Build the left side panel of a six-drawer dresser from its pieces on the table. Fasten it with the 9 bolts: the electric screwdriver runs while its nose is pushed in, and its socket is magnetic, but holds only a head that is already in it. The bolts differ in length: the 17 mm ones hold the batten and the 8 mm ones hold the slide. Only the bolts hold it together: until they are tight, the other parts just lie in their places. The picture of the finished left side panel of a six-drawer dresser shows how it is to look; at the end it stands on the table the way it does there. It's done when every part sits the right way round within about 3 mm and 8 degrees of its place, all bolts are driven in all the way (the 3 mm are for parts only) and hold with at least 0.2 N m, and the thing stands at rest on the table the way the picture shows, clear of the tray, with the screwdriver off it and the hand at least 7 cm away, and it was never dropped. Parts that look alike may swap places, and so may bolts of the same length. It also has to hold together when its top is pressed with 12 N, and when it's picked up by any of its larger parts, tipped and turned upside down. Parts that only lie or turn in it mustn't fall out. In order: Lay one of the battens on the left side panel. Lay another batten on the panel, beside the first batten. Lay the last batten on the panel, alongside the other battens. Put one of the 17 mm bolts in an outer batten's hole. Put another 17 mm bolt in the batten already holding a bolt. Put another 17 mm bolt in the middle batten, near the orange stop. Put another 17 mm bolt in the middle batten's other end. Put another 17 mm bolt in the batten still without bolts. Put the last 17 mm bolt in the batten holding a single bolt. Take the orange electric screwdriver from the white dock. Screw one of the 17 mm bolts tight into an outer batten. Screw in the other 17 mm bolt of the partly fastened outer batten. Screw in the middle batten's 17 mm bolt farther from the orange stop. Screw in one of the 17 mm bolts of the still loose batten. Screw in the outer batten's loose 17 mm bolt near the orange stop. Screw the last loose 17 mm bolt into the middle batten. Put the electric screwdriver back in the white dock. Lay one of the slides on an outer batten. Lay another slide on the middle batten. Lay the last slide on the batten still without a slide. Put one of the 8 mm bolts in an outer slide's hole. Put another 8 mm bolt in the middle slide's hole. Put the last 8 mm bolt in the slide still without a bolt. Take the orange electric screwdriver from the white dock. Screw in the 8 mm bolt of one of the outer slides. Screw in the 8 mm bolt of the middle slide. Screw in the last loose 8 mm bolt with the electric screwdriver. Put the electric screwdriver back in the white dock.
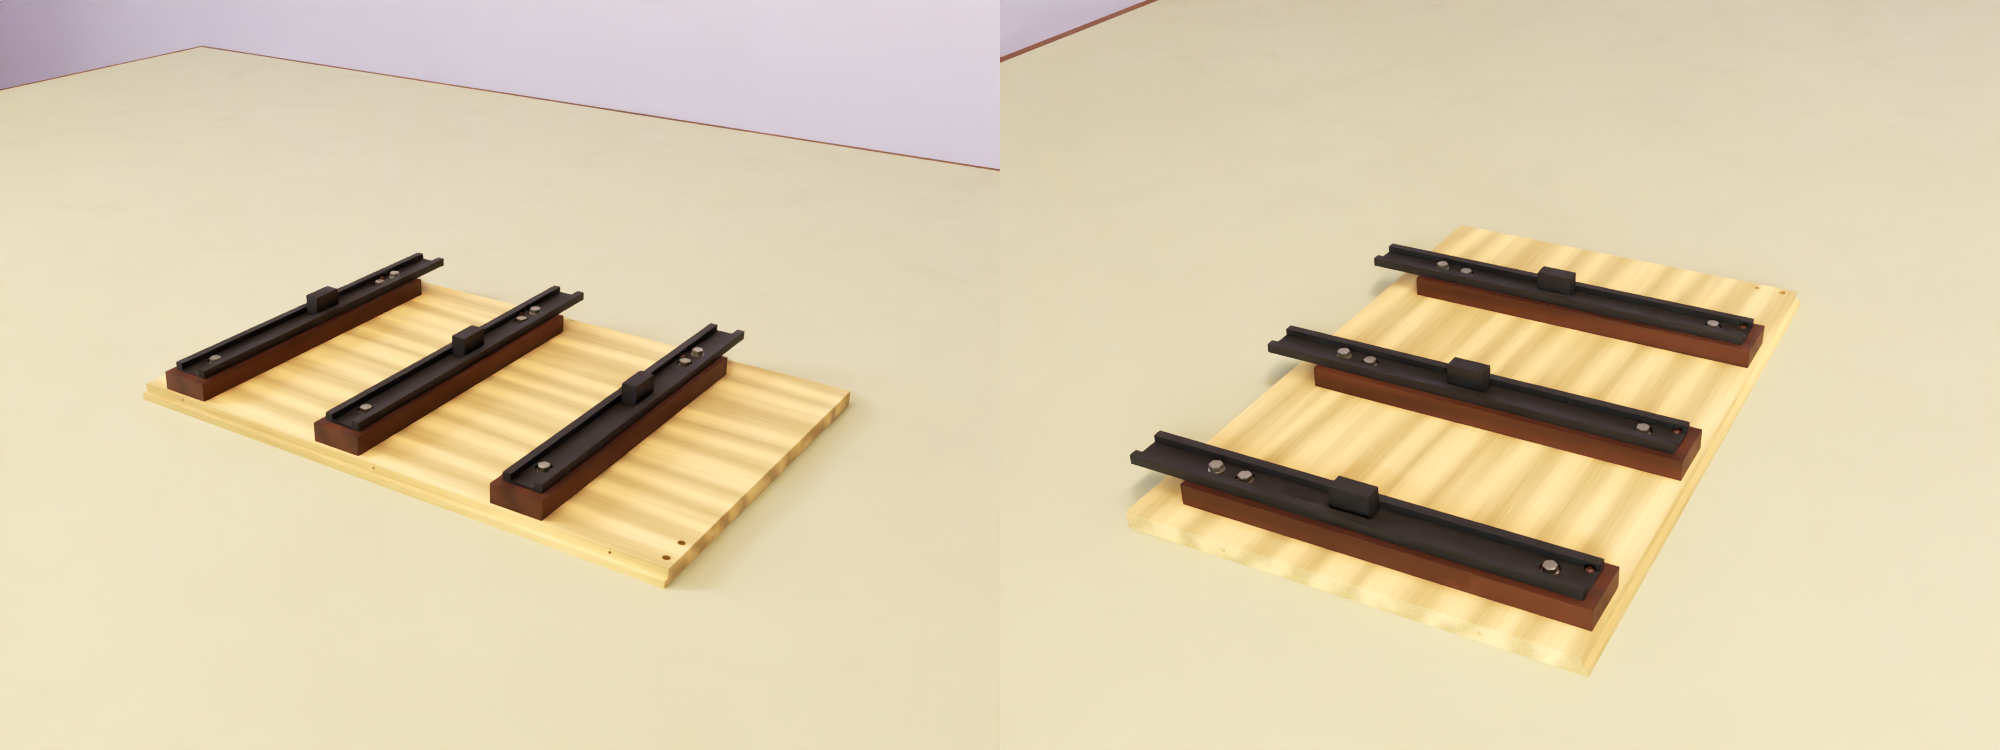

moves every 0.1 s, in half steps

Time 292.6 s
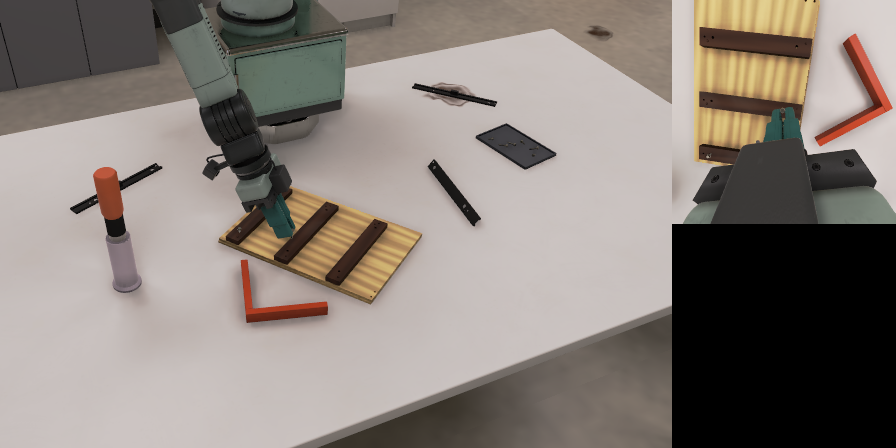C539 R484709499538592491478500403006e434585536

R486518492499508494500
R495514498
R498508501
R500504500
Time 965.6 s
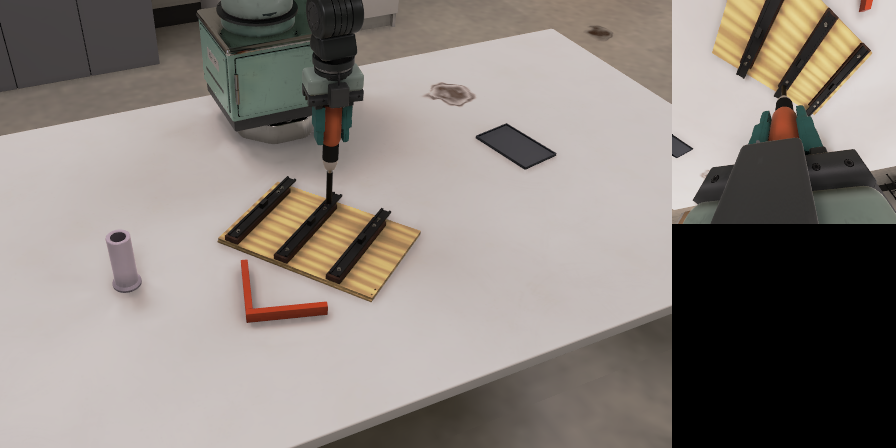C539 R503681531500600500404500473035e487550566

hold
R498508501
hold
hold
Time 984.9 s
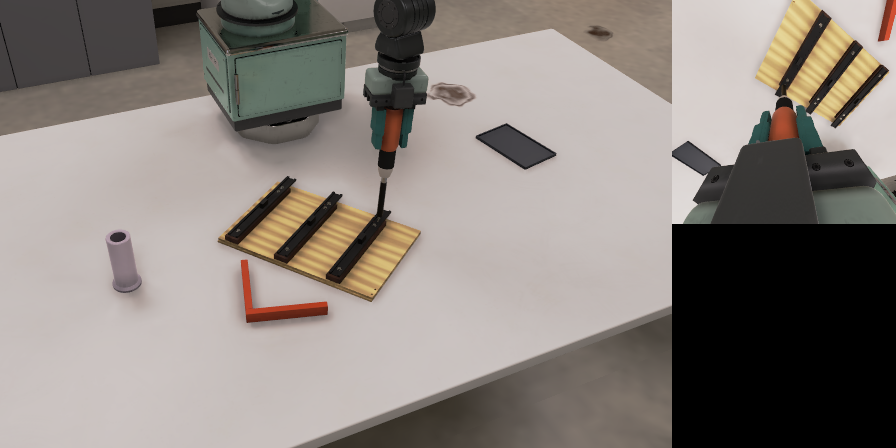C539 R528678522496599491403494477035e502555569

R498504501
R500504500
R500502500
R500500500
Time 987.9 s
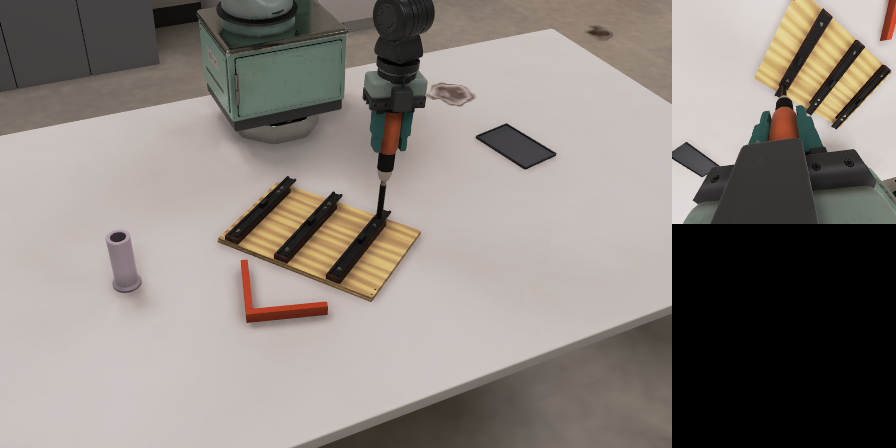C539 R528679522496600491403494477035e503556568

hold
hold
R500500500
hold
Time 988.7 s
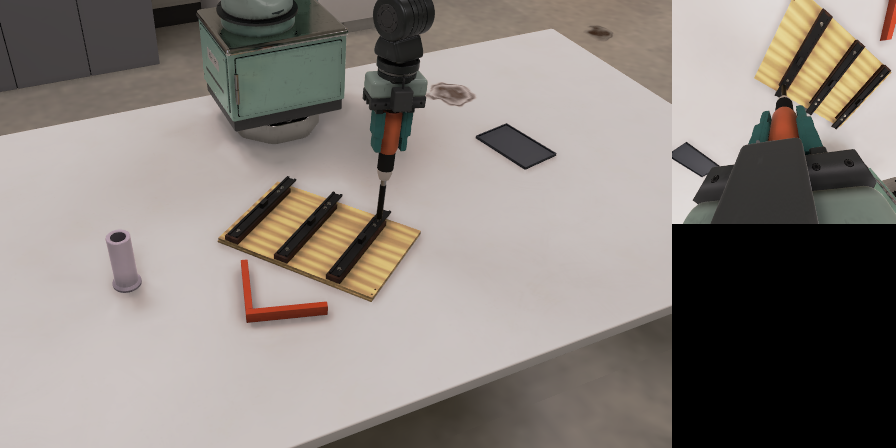C539 R528679522496600491403494477035e503556568

hold
hold
hold
hold
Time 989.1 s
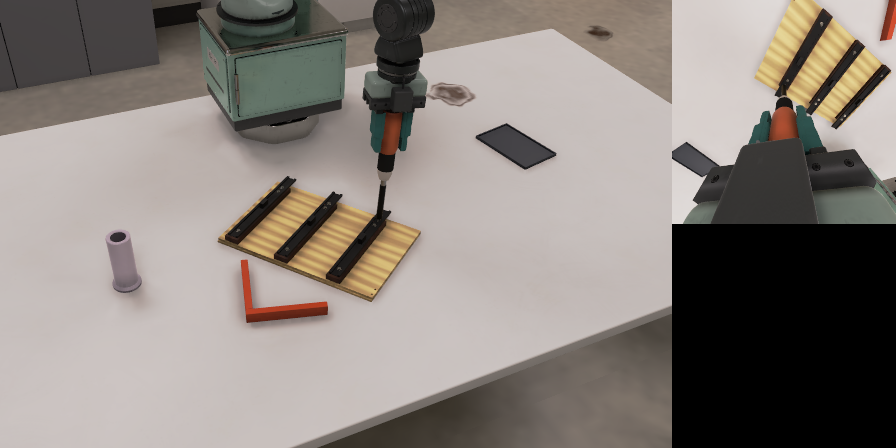C539 R528679522496600491403494477035e503556568

hold
hold
R501500502498500501500
R500500504
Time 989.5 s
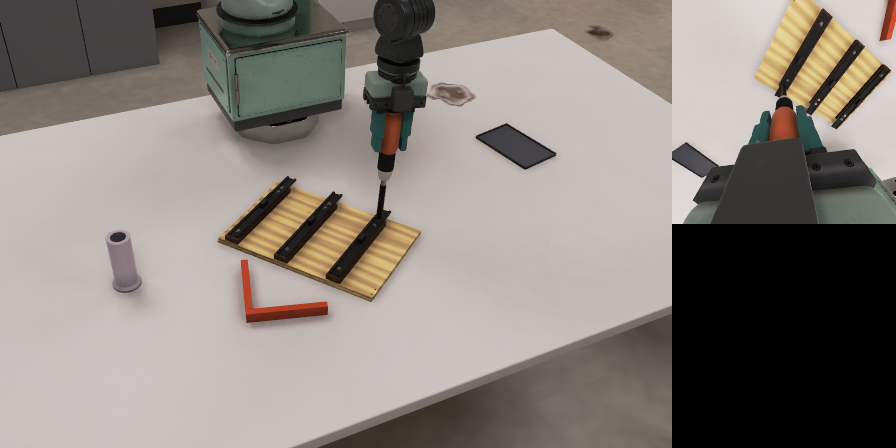C539 R528679523495599490403493477035e503556568

R500500504497500499500
R500500504
R506500510493500504500
R512504521484500509500
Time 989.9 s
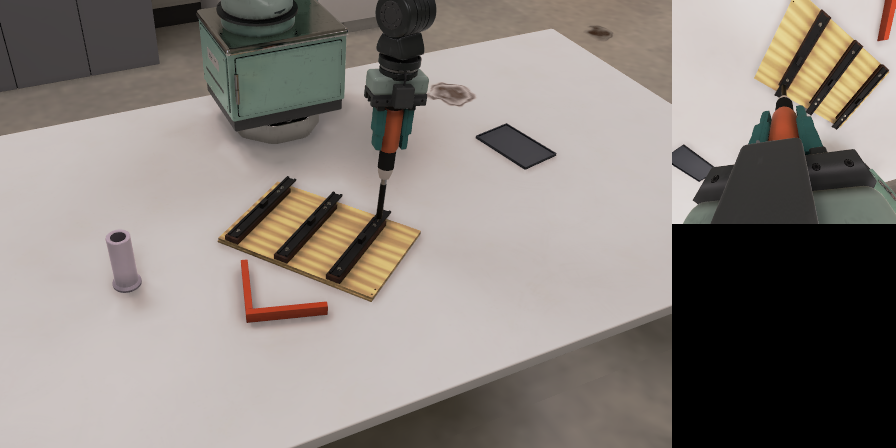C539 R529680524494599486403490477035e505555571

R517508531477500513500
R519512538474500515500
R520516539472500516500
R519520538472500516500
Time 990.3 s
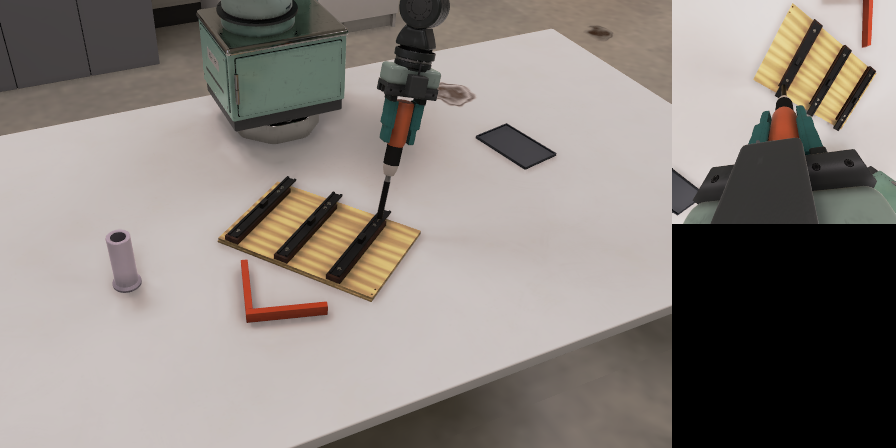C539 R533682532483592466405475481034e521558589

R519524535472500516500
R518524533474500515500
R516522528477500513500
R513520523483496510500
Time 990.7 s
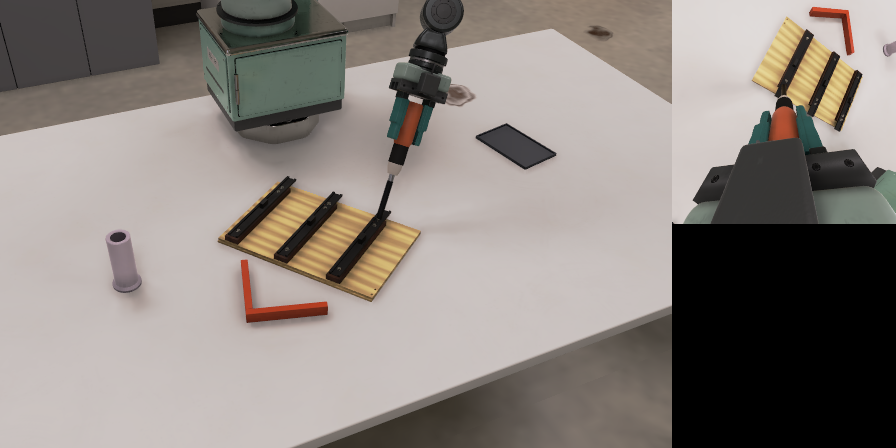C539 R536686538474582450408463486035e538571613

R507514512497482515500
R505508504511466524500
R503504501521448534500
R501502502528434542500
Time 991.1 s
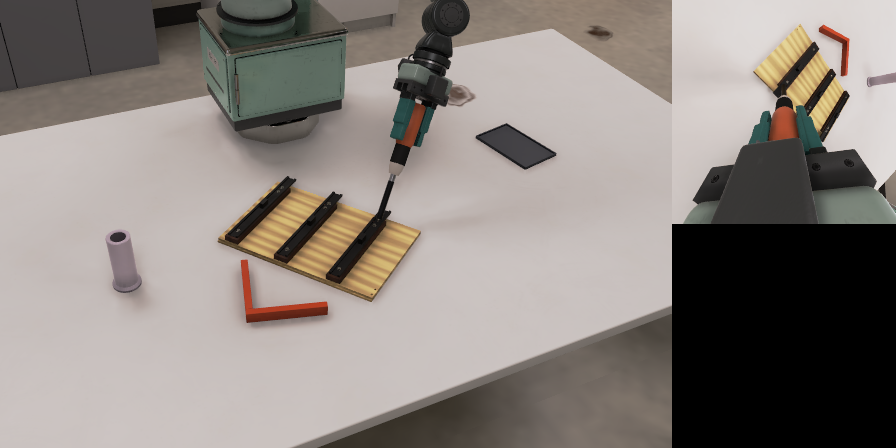C539 R537687540471578445428445459035e540574617

R501502502531426547500
R501504502531426547500
R501504502532424549500
R501502502532426549500
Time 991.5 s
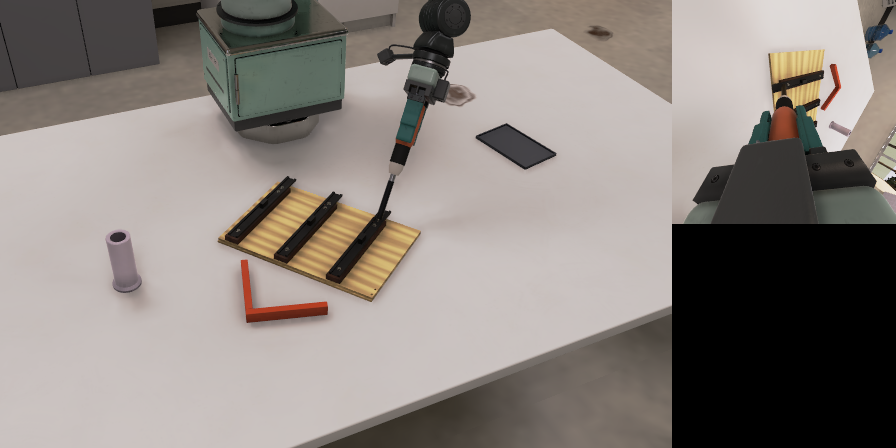C539 R537688540472579445485440421035e537570610

R502502503532426549500
R502502503531428547500
R501502502529432544500
R499502503526442538500
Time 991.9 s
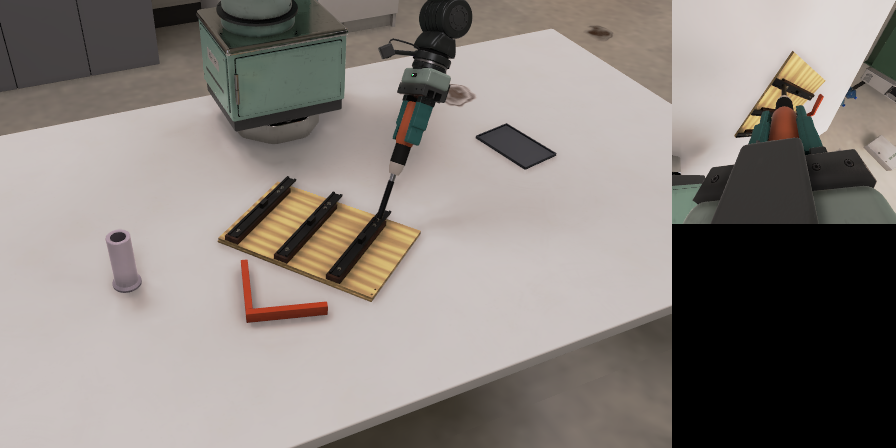C539 R537688540472579446545461419035e534568601

R497500499521458525500
R497496495517478509500
R496494493513494499500
R496496493510498497500
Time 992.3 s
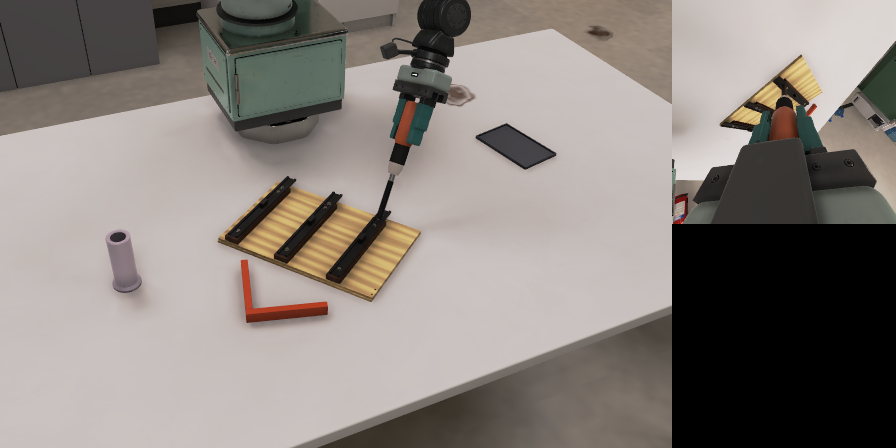C539 R537687539473582450559473424035e531565596

R498498497
R499500498503500496500
hold
hold
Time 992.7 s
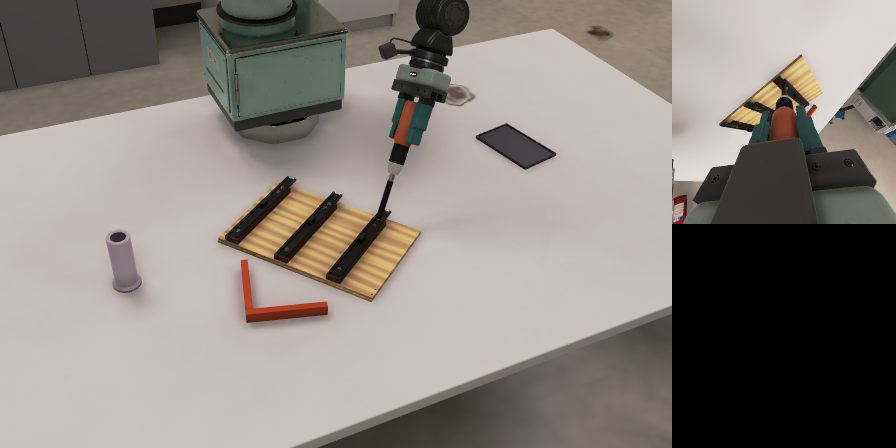C539 R536686539474583451559473424035e529564594

Re508504514
hold
hold
hold
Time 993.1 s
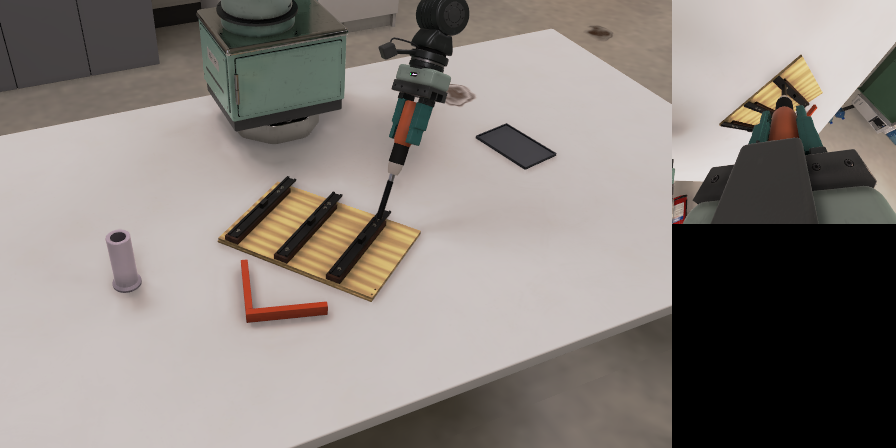C539 R536686539474583451559473424035e531564597

hold
hold
hold
hold
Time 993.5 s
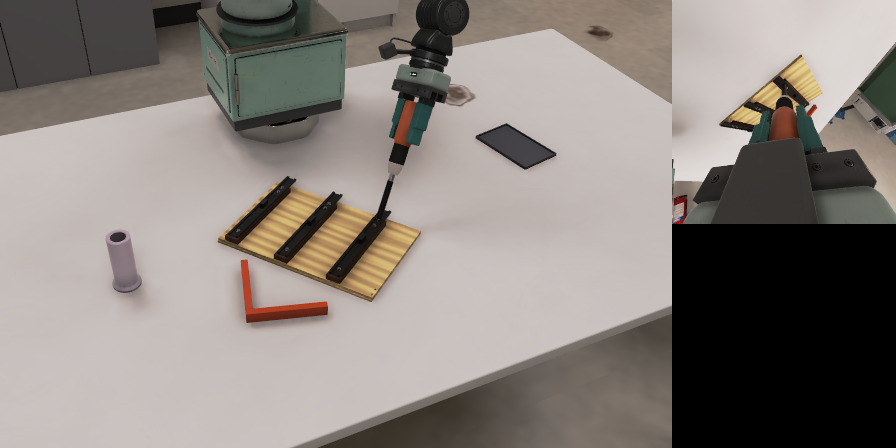C539 R536686539474583451559473424035e531564597

hold
hold
hold
hold
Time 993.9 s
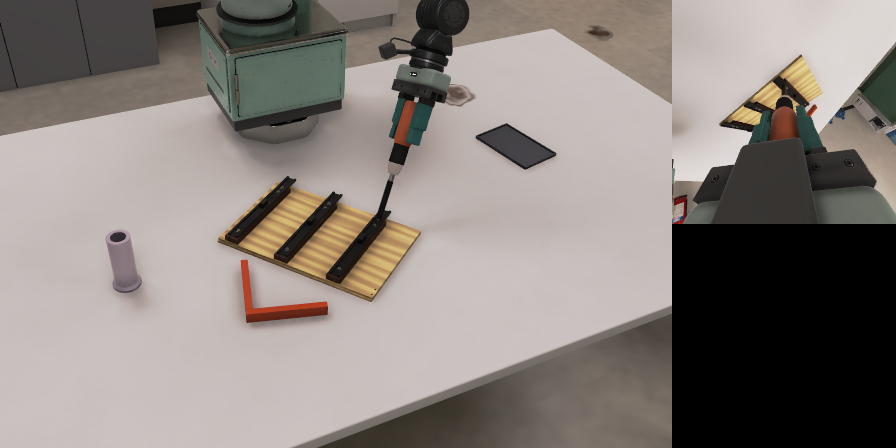C539 R536686539474583451559473424035e531564597

hold
hold
hold
hold
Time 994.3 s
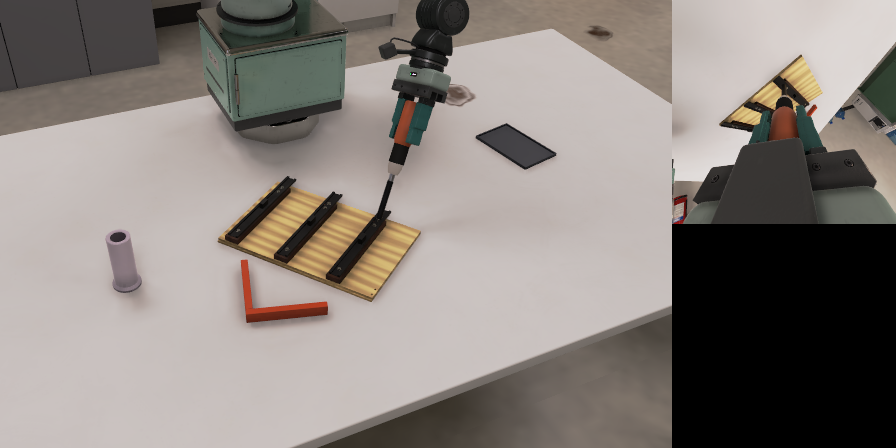C539 R536686539474583451559473424035e531564597

hold
hold
hold
hold
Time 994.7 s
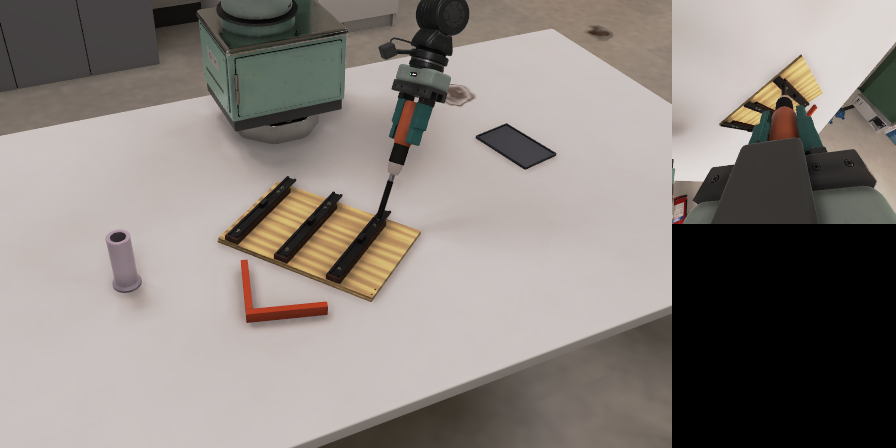C539 R536686539474583451559473424035e531564597

hold
hold
hold
hold
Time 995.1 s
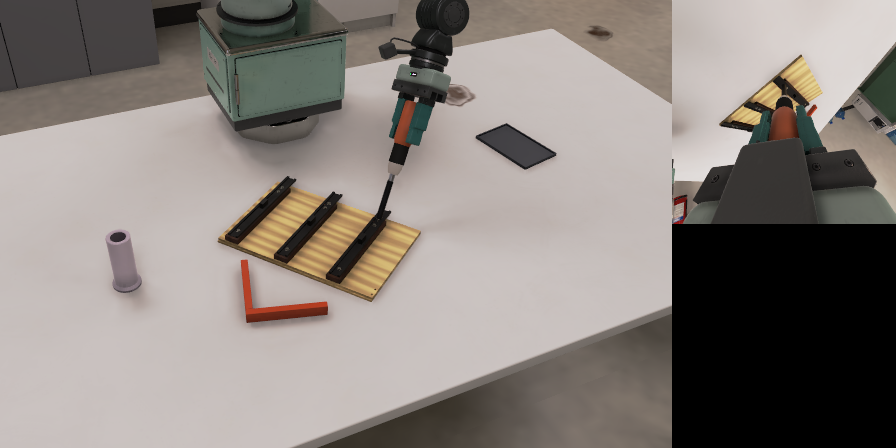C539 R536686539474583451559473424035e531564597

hold
hold
hold
hold
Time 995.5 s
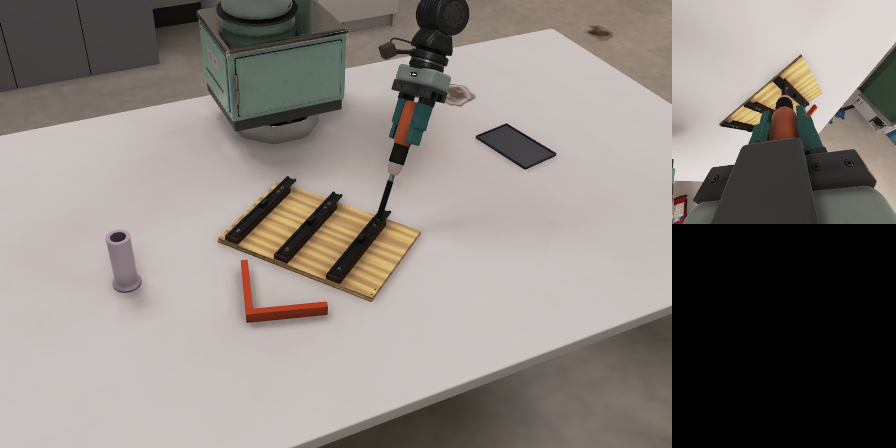C539 R536686539474583451559473424035e531564597

hold
hold
hold
hold
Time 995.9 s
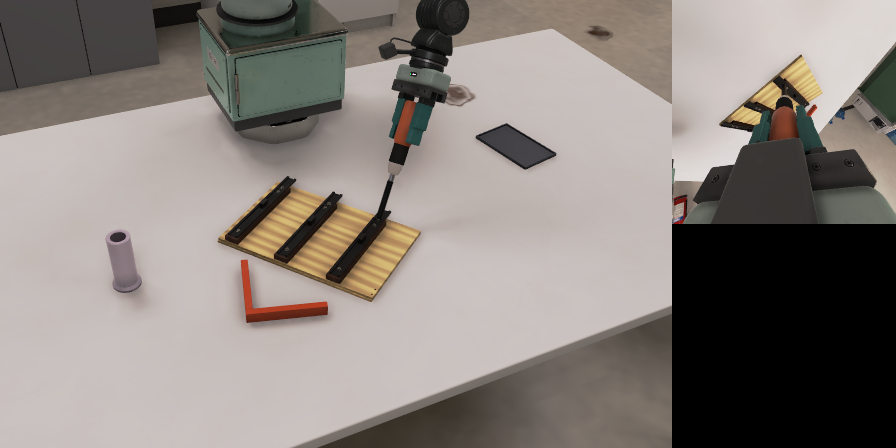C539 R536686539474583451559473424035e531564597

hold
hold
hold
hold
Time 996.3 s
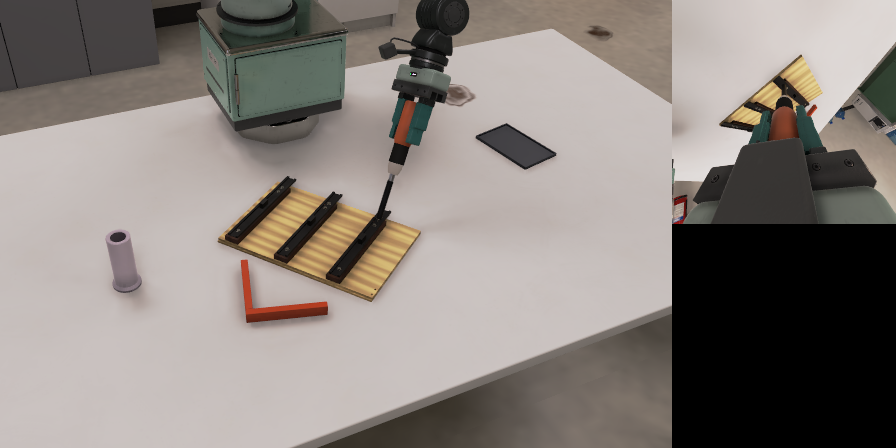C539 R536686539474583451559473424035e531564597

hold
hold
hold
R500500500502500499500
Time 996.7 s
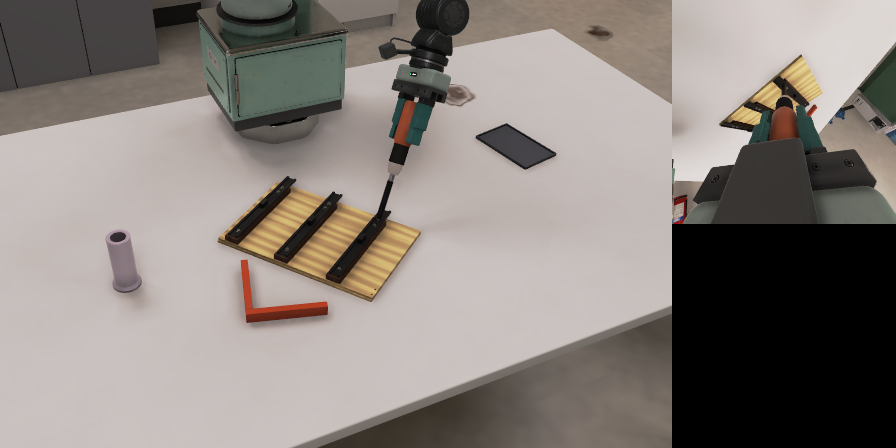C539 R536686539474583451559473424035e531564597

R501498502
R501494502
R497488495507500496500
R491484484514500492500
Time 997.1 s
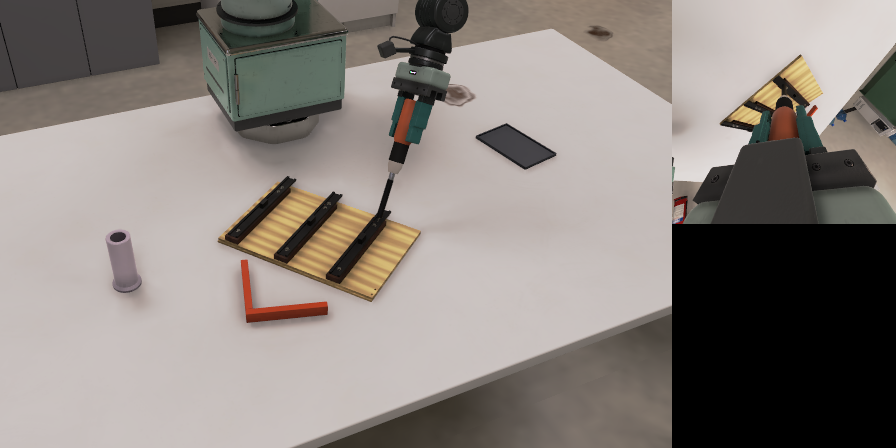C539 R536685538476585454559475423035e529563595

R485482474523500487500
R482480467529500486500
R479478462531500483500
R478480460531500483500
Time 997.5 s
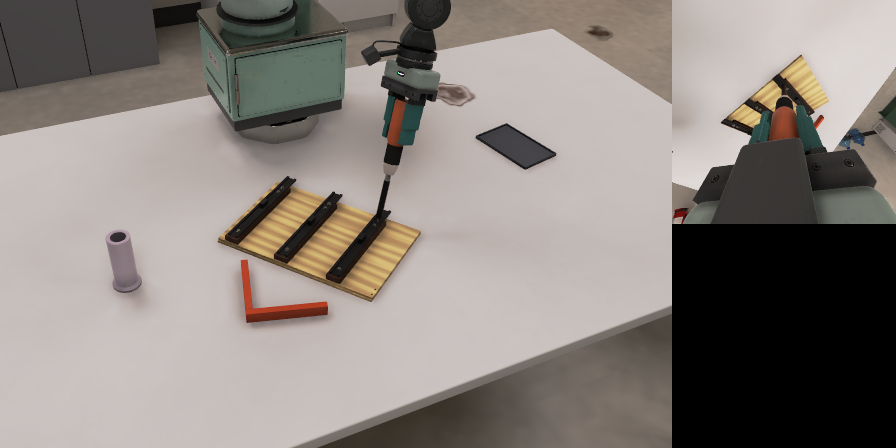C539 R532681531486595473557485419035e513556579

R477482458531500483500
R477488458530500484500
R479492462526500485500
R482496467524500486500
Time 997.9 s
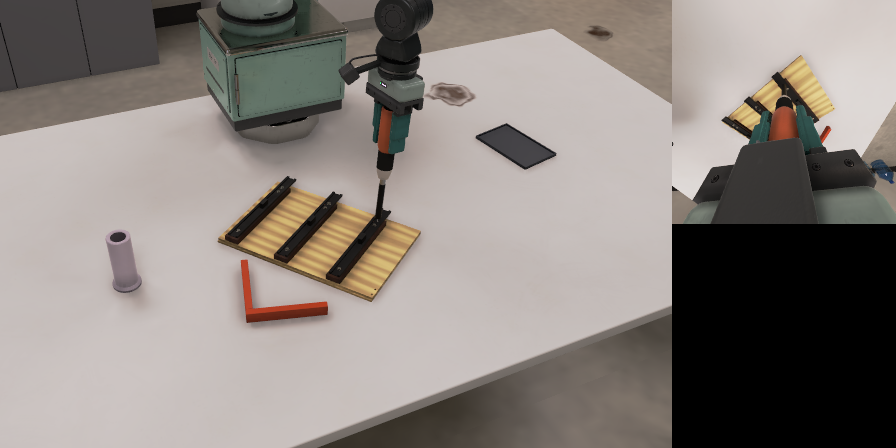C539 R528679523497600494555497417035e494556562

R487498477516500491500
R491498484509500495500
hold
R499498498502500499500
